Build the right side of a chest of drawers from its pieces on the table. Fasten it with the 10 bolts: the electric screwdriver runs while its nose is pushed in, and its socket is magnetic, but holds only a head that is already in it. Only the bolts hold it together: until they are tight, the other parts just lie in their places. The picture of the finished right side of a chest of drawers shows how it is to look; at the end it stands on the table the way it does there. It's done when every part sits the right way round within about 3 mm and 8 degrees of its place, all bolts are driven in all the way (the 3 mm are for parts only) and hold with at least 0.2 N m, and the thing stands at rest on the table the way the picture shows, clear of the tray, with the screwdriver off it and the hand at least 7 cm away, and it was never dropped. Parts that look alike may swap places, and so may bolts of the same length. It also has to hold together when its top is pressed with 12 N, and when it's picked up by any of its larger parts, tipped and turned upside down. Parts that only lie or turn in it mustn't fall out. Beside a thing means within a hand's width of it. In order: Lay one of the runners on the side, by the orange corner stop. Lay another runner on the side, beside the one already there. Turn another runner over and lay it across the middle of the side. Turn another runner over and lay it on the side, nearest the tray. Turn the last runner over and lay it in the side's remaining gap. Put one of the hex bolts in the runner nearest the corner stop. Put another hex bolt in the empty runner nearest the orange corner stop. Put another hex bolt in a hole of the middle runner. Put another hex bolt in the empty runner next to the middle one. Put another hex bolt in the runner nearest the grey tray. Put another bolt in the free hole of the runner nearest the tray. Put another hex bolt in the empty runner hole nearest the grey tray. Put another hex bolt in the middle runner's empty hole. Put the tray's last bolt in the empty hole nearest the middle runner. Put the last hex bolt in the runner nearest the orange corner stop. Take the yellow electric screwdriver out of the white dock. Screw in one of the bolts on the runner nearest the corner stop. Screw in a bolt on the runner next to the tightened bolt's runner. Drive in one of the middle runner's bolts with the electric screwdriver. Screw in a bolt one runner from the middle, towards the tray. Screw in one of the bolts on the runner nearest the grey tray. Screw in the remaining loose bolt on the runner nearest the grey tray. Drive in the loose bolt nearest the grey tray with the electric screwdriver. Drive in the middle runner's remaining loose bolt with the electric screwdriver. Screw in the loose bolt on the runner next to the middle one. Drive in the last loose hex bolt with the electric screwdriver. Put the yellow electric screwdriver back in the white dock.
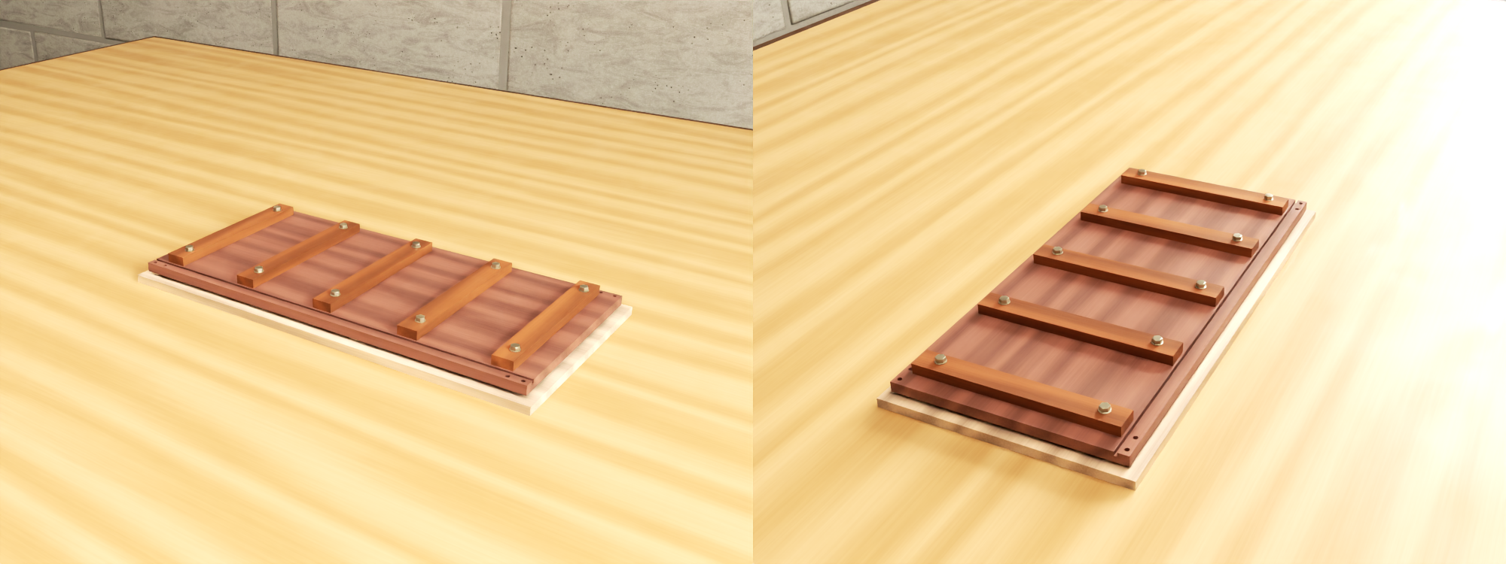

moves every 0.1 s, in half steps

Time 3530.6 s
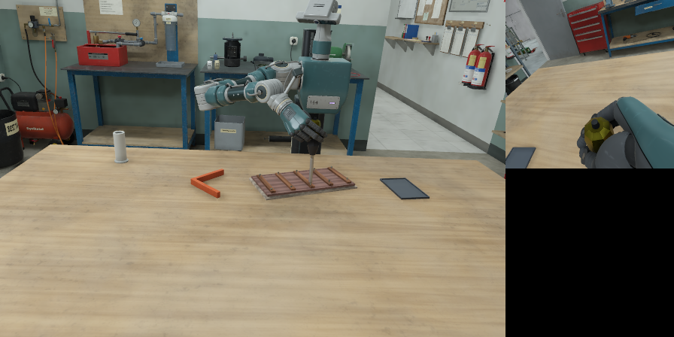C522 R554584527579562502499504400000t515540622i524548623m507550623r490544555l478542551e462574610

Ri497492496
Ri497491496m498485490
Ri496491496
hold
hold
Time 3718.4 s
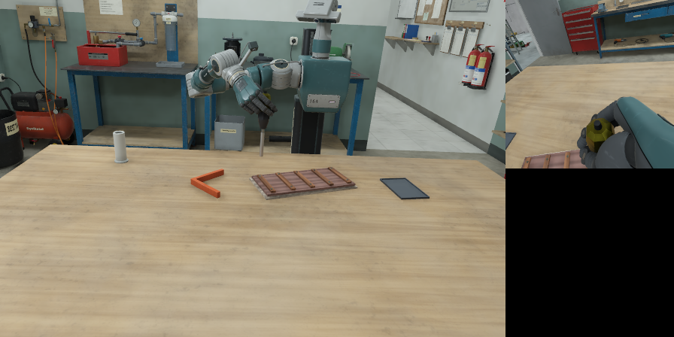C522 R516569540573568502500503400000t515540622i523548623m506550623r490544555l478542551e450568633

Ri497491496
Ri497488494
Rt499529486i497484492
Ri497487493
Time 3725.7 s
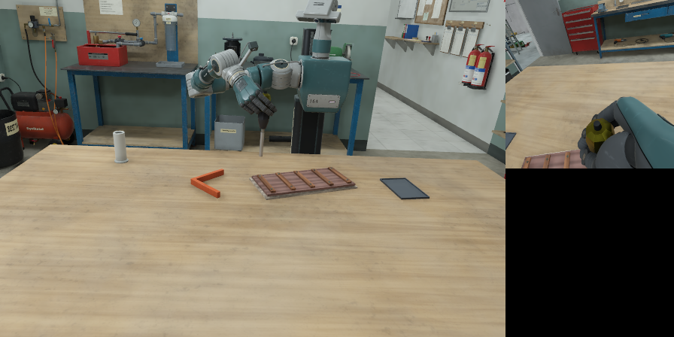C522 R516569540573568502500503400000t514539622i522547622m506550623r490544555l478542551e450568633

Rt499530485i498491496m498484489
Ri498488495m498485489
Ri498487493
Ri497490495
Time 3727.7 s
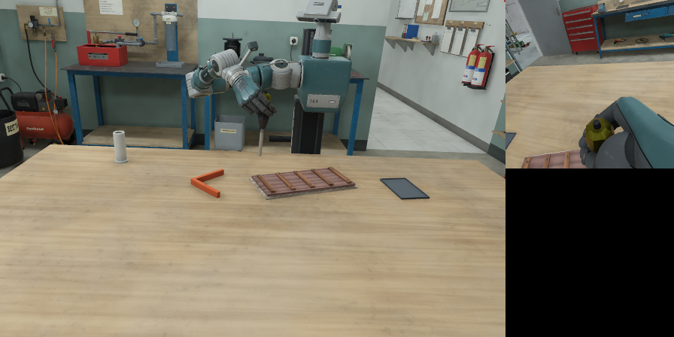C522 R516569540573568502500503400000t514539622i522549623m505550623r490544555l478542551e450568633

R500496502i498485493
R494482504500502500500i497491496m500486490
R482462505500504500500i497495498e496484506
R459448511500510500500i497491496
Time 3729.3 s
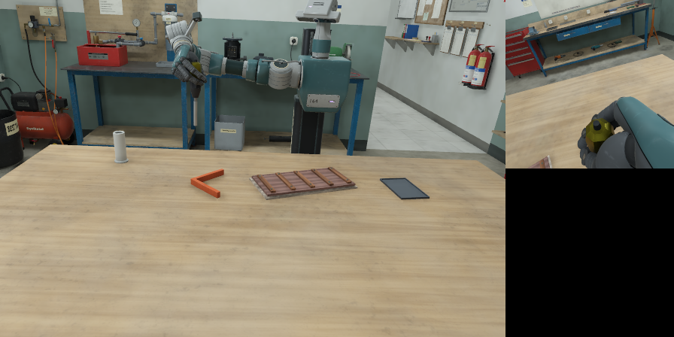C522 R459549552567567468454504411000t514539622i522548623m505550623r490544555l478542551e446550664

R407492524500524500500i498491497
R410492526500522502500i498487494
R410496528500522502500t499530485i496488494m498485489e503498520
R410496528500522502500i497489494
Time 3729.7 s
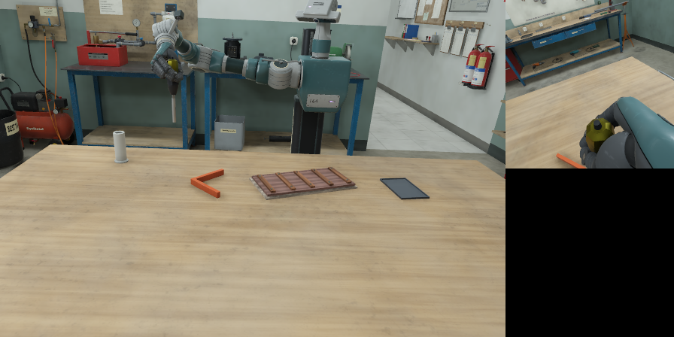C522 R440549557561567458441503419000t514539622i519550624m506549623r490544555l478542551e447548670

R410496526500522500500t498530485i498481490
R407498524500522500500i498483491
R407500524500524500500i497492497m498484489
R407502524500524502500i498494498
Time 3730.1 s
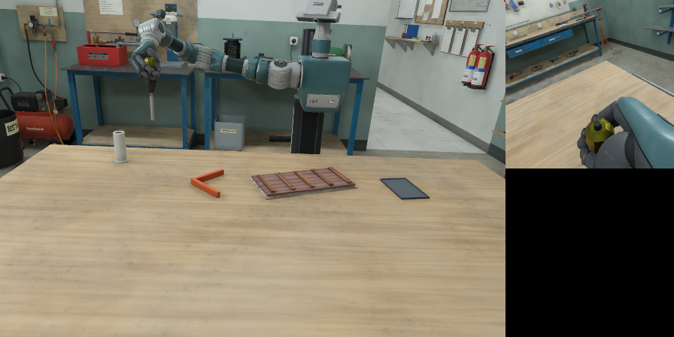C522 R420549561554567449429504430000t514539622i523548623m506550623r490544555l478542551e448548671

R409504522500522502500t499530484i497493497
R411508524500522500500i497489495m499485490
R412512530500522500500
R414516534500522502500i497488494
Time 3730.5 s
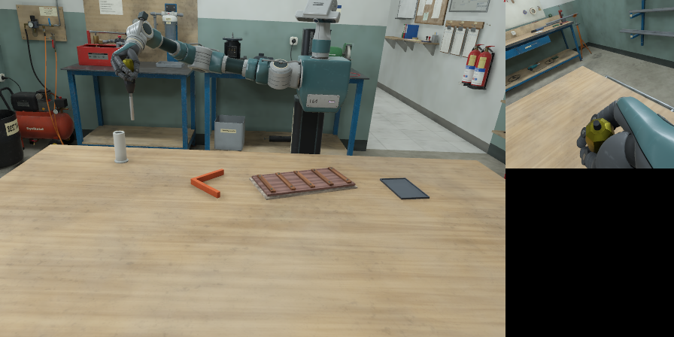C522 R401551565546566441419504441000t514539622i524548623m505550624r490544555l478542551e447548670

R416520532500522502500t499530485i497491496m499486490
R435528522500518500500i497492497
R457532515500512500500i497492497
R480522507i497492496m498485489
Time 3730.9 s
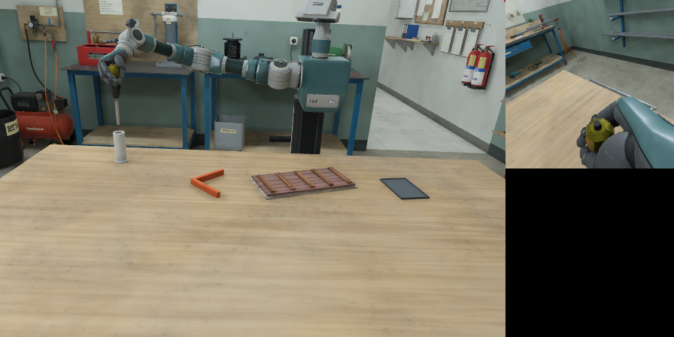C522 R389558569540566437414504450000t514539622i524549624m507550623r490544555l478542551e447549669

Ri496490495
R502498502
Ri497492496
Ri497490495
Ri497489495
Ri497490496
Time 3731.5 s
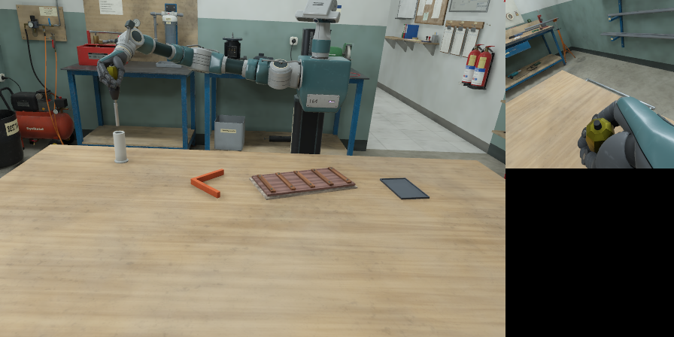C522 R388558569540566436413504450000t514540622i523548623m506550623r490544555l478542551e447549669

Ri497489495
hold
Ri497486493
Ri499480490m498486490
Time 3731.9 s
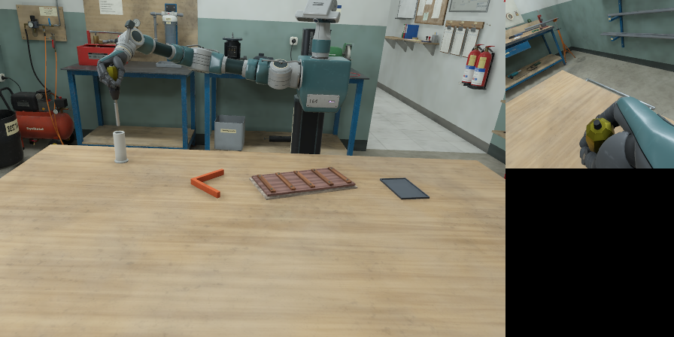C522 R388558569540566436414504450000t514539622i522549623m506550623r490544555l478542551e447549669

Ri498481490
Ri497490495m498485489
Ri497491496
hold
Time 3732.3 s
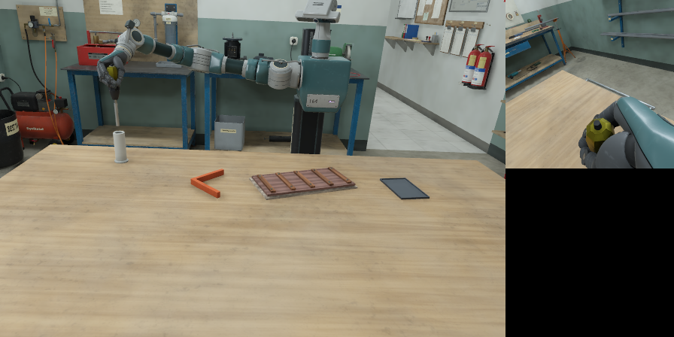C522 R388558569540566437414504450000t514539622i521549624m506550623r490544555l478542551e447549669

Ri498486493m498485490
Ri498484492
hold
Ri498486493
Ri498487494
hold
Ri498485493
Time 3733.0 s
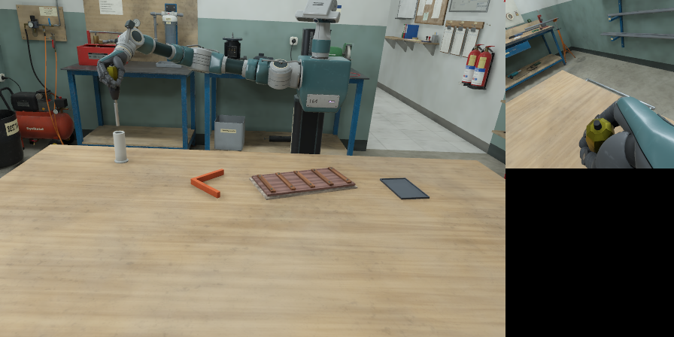C522 R388558569540566436414504450000t514539622i520549623m506549623r490544555l478542551e447549669

Ri498483491
hold
Ri497489495
Ri497493497m498485489
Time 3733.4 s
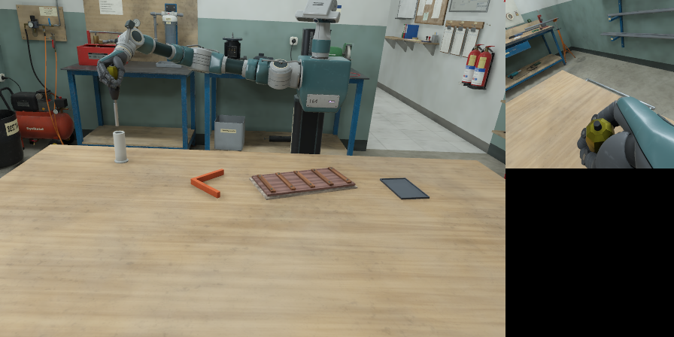C522 R388558569540566436413504450000t514539622i522547623m506550623r490544555l478542551e447549669

Ri498490495
Ri498483491m498486490
Ri497487494
Ri497498499m498485489
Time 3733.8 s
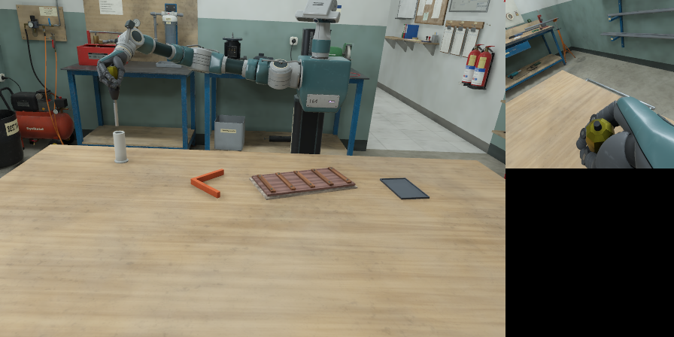C522 R388558569540566436414504450000t514539622i524546622m506550623r490544555l478542551e447549669

Rt499531484i497497499
Ri497498499
Ri497491496
Rt499530485i497488495m498485490
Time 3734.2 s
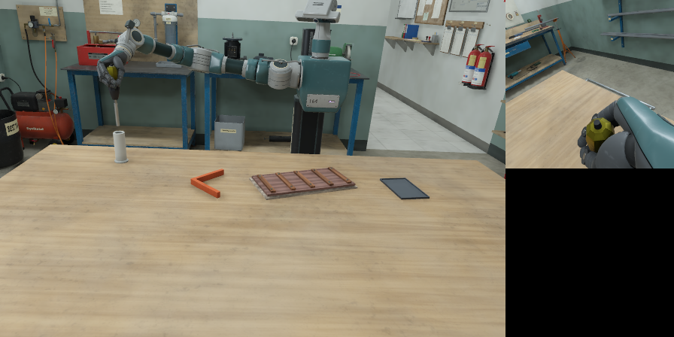C522 R388558569540566436414504450000t514540622i523549623m506550623r490544555l478542551e447549669

Ri497489495
Ri497492496
Rt499530484i497494497m498485489
hold
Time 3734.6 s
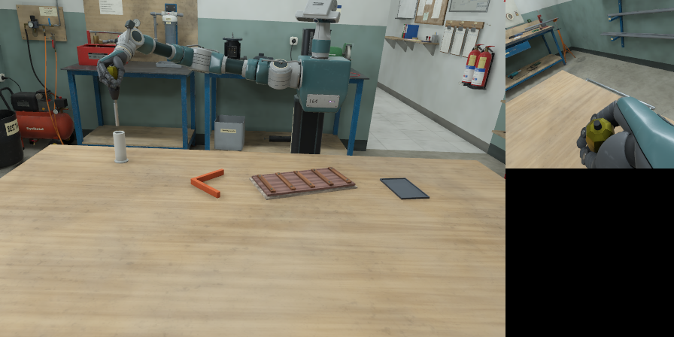C522 R388558569540566436414504450000t514540622i524548623m506550623r490544555l478542551e447549669

Ri497493497
hold
Ri497492497
Ri497490496
hold
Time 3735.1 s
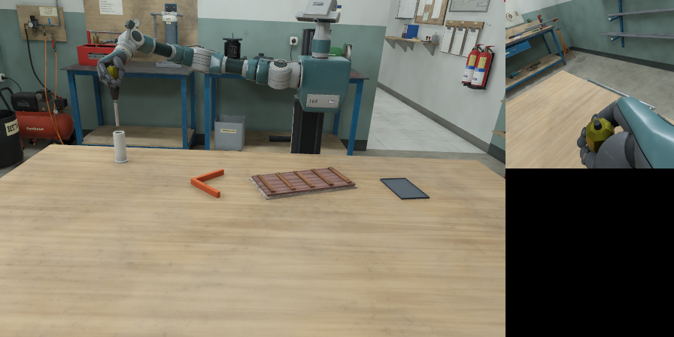C522 R388558569540566436414504450000t514540622i524549624m506550623r490544555l478542551e447549669

hold
hold
hold
hold
Rt500530485
hold
hold
hold
hold
hold
hold
hold
hold
hold
Rm498485490
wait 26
Ri496489495
Rt500530485
Ri497488494
Ri497484492
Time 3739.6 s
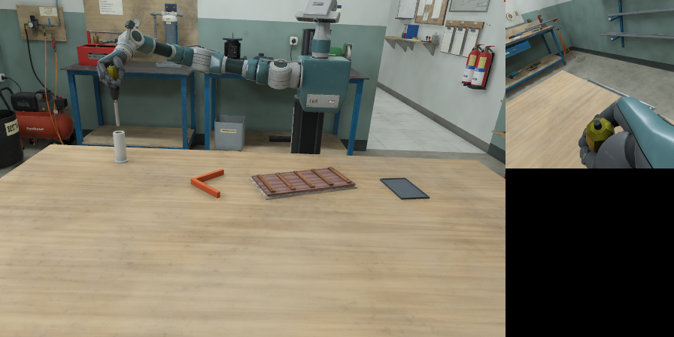C522 R388558569540566436414504450000t514540622i522549624m506550623r490544555l478542551e447549669

Ri497486493
Ri497497499
Rt501530484i497493497
Ri497488495
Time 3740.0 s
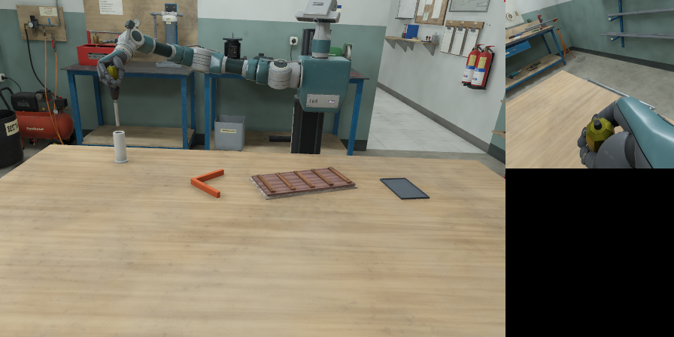C522 R388558569540566436414504450000t515540622i523549624m507550623r490544555l478542551e447549669

Ri496488494
Rt500529485i496489495
Ri497487494
Ri498480489m498486490
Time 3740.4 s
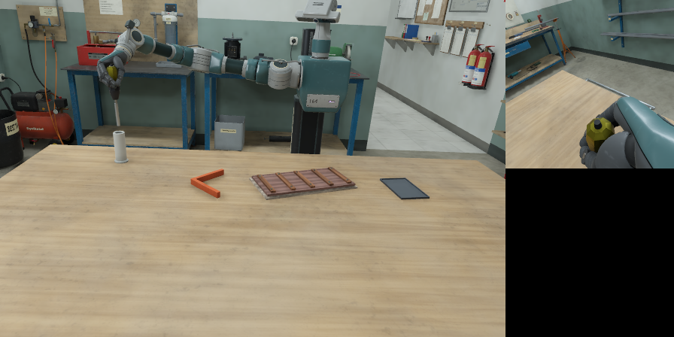C522 R388558569540566436414504450000t515540622i520551624m506550623r490544555l478542551e447549669

hold
Ri498482490
Ri497489495m498485490
Ri497492497
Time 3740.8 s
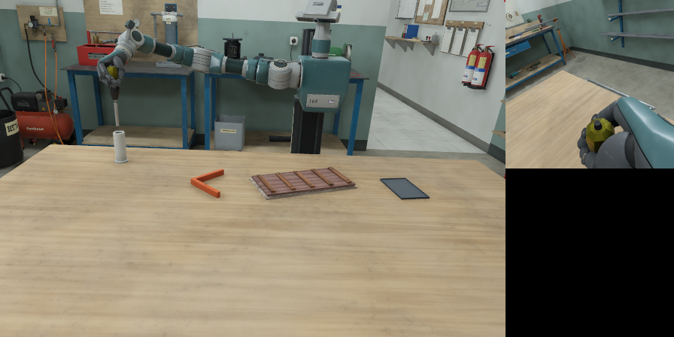C522 R388558569540566436414504450000t515540622i523547622m506550623r490544555l478542551e447549669

Ri497491496
Ri497487493
Ri497484492m498486490
Ri497486493
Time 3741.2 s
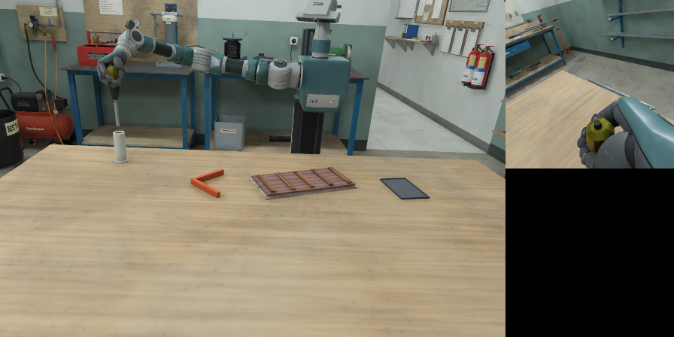C522 R388558569540566436414504450000t515540622i523548623m506550623r490544555l478542551e447549669

Ri497494498m498485490
hold
Rm498485489
Ri496489495m498485490
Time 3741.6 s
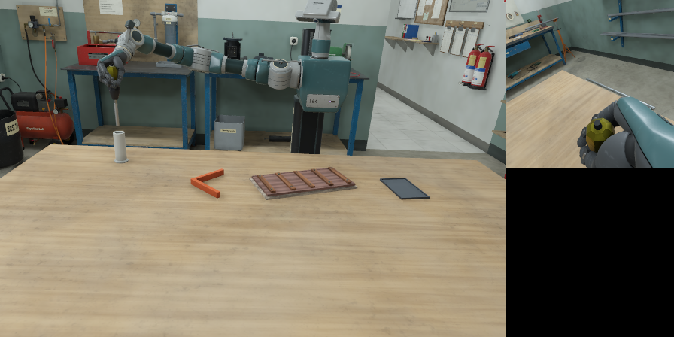C522 R388558569540566436413504450000t515540622i523549624m506550623r490544555l478542551e447549669

Ri496487494
Ri497486493m499486490
Ri498481490
Rt499530485i499479488m499487491
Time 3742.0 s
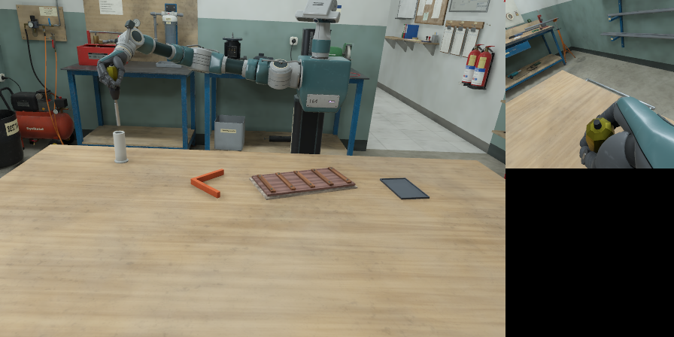C522 R388558569540566436414504450000t515540622i520550624m505550623r490544555l478542551e447549669

Ri498482491
Ri497488494
Ri497490496
Ri497493497m499486490
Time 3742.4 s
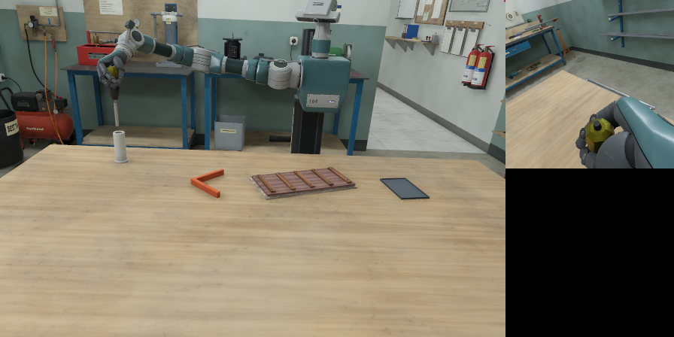C522 R388558569540566437414504450000t514539622i525546622m506550623r490544555l478542551e447549669

Ri497497499
Ri497486493
Ri497487494
Ri496489494
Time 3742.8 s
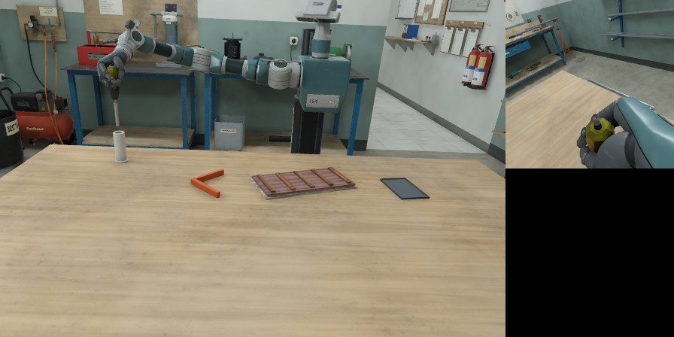C522 R388558569540566436414504450000t514540622i524547623m506550623r490544555l478542551e447549669

Rt500530484i497494497m499485490
hold
Ri497487494
Ri497489495m499486490
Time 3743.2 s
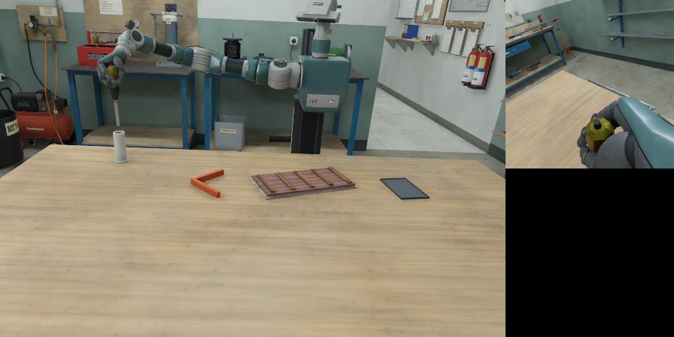C522 R388558569540566436414504450000t515540622i524548623m505550624r490544555l478542551e447549669

Ri497493498
Ri497499500m499485490
Ri497496499
Ri496491496
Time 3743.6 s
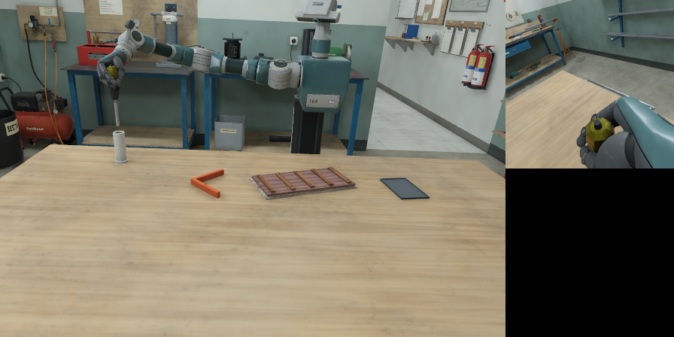C522 R388558569540566436414504450000t515540621i524550624m506550623r490544555l478542551e447549669

Rt500529485i496488494
hold
Ri496490495
Ri496494498
hold
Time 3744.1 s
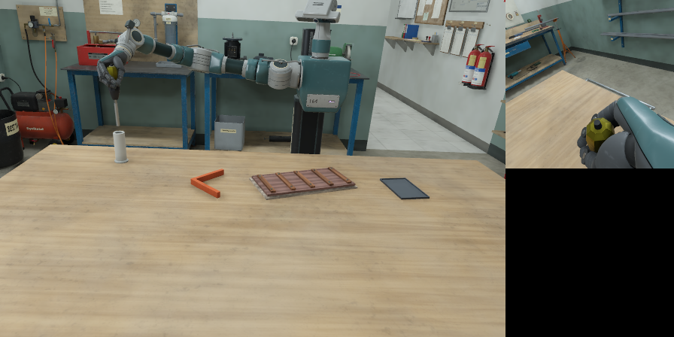C522 R388558569540566436414504450000t515540621i523549624m506550623r490544555l478542551e447549669

Ri497489495
Ri496486493
Ri496488494
Ri496497499
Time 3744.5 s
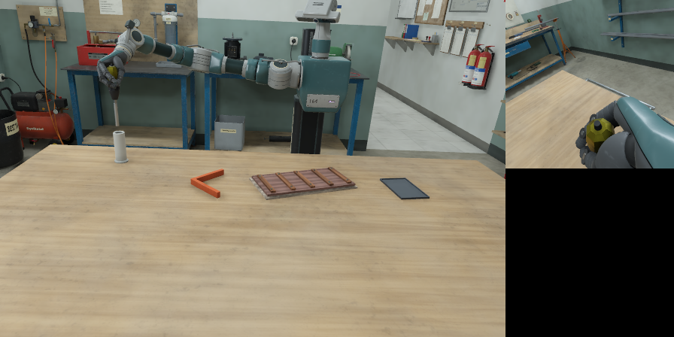C522 R388558569540566436414504450000t515540621i524547623m506550623r490544555l478542551e447549669

Rm499485489
Ri497489495m499485490
Ri496486493m499486490
Ri496488494m499486491
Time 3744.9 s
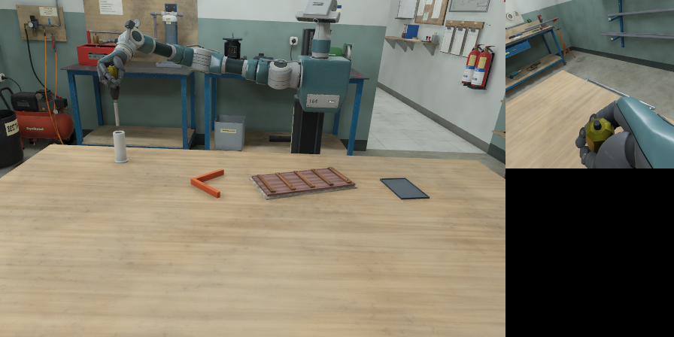C522 R388558569540566436413504450000t515540622i526546622m505550624r490544555l478542551e447549669

Ri496496499
Ri497498500m499485490
Ri497492496m498484489
Ri496487493m498485489
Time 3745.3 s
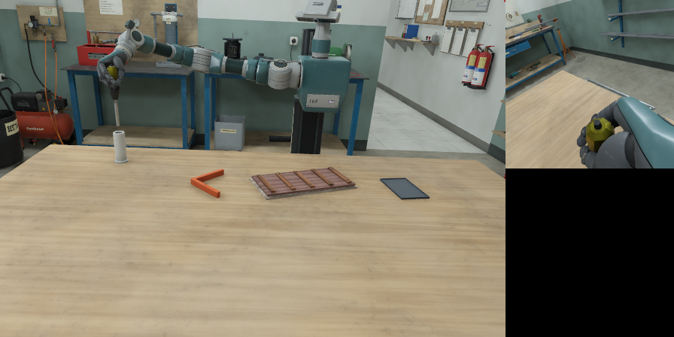C522 R388558569540566436414504450000t515540621i524550624m506550624r490544555l478542551e447549669

Ri496488494m499485490
Ri496493497
Ri497497499
Ri497492497m499486490
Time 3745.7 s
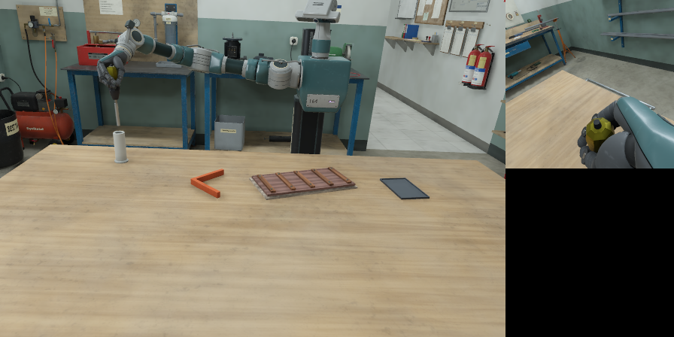C522 R388558569540566436414504450000t515540621i523550624m505550624r490544555l478542551e447549669

Ri497487494
Ri496488494
Ri496492496m498485489
Ri497498499m498484489
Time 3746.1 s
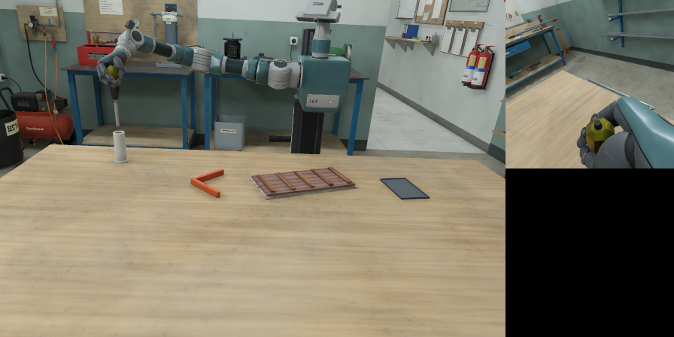C522 R388558569540566436414504450000t515540621i524548623m507550623r490544555l478542551e447549669

Ri497492496
Ri497490495m498485489
Ri496490496m499485490
Ri497492497
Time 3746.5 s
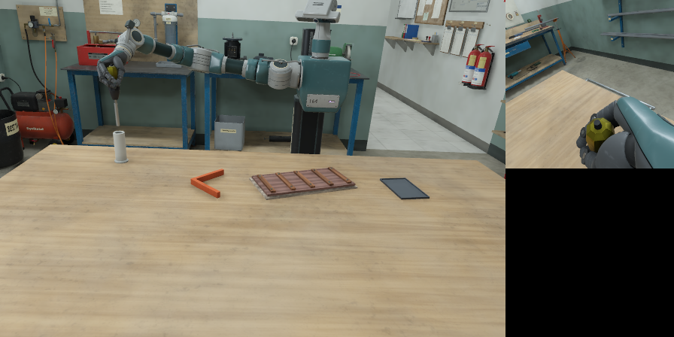C522 R388558569540566436413504450000t515540621i524548623m506550624r490544555l478542551e447549669

Ri497494498
Ri497488494m499486490
Ri496490495
Ri496493497
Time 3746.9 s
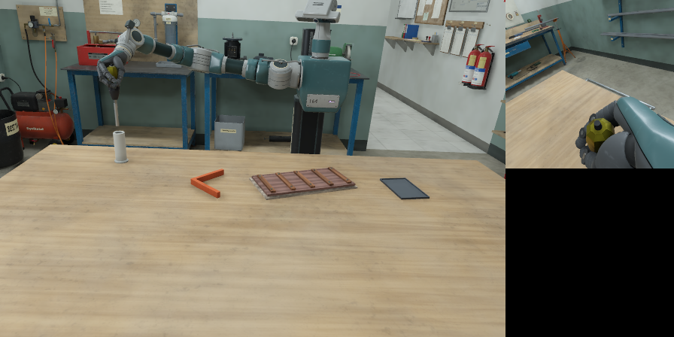C522 R388558569540566436413504450000t515540621i525546622m506550624r490544555l478542551e447549669

Ri497498500m498484489
Ri497492497
Ri496489495
Rm498485489
hold
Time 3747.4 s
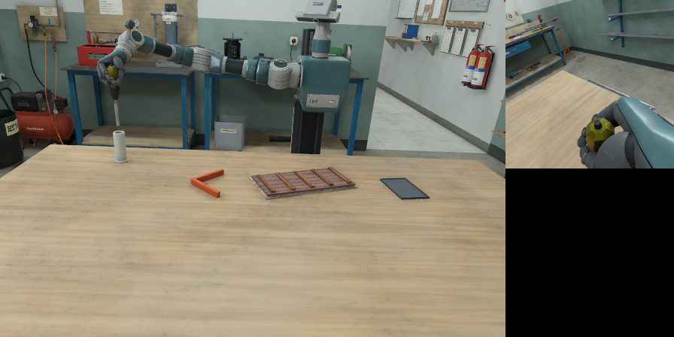C522 R388558569540566436413504450000t515540621i523549624m506550623r490544555l478542551e447549669

Ri497486493
hold
Ri497485492
Ri498484492
hold
Ri497489495
Ri497488494
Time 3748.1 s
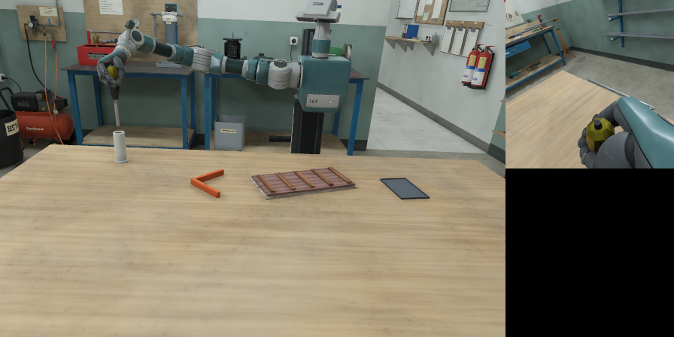C522 R388558569540566436414504450000t515540621i522549623m506550623r490544555l478542551e447549669

Ri497487493
hold
Ri497492497
Ri497495499m498484489
hold
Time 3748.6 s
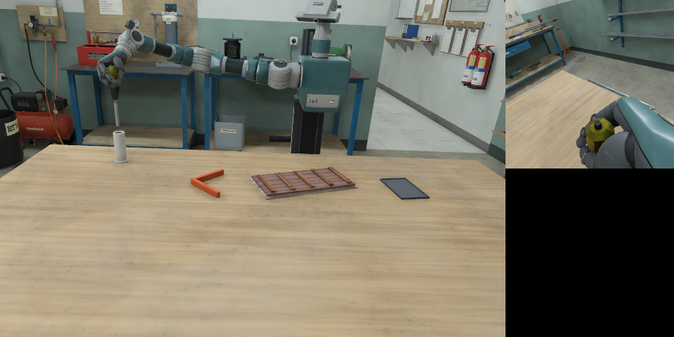C522 R388558569540566436414504450000t515540621i524549624m506550623r490544555l478542551e447549669

Ri496491495m498485489
Ri496488494m498485490
Ri496488494
Rm498485489
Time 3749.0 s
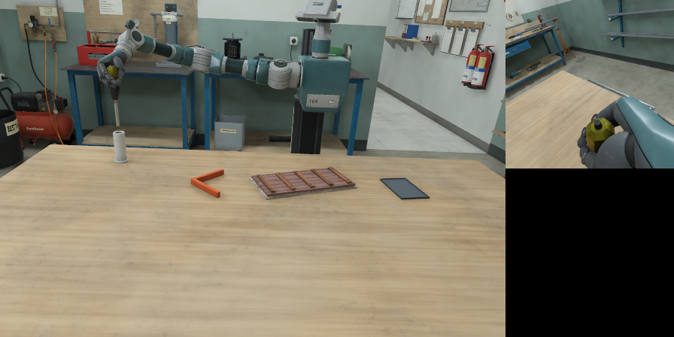C522 R388558569540566436414504450000t515540621i522549623m507550623r490544555l478542551e447549669

hold
Ri497486493
Ri497484492
Ri497486493
